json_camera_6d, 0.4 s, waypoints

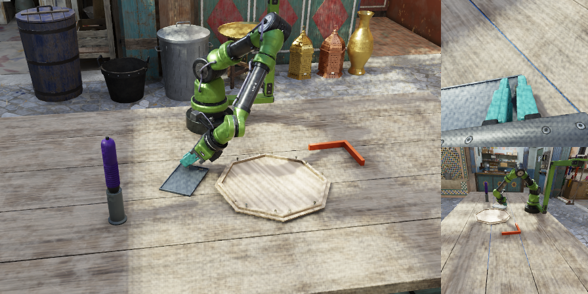R -100 39 1404, -63 44 64, 38 -55 74, 13. Camera 1527, 1 -87 -50
{"arm": {"position": [-0.100, 0.039, 1.404], "rotation": [-0.678, -0.713, -0.181, 0.379, -0.550, 0.744], "gripper": 0.013}}

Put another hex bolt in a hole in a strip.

{"arm": {"position": [-0.100, 0.043, 1.407], "rotation": [-0.675, -0.717, -0.173, 0.392, -0.547, 0.739], "gripper": 0.013}}
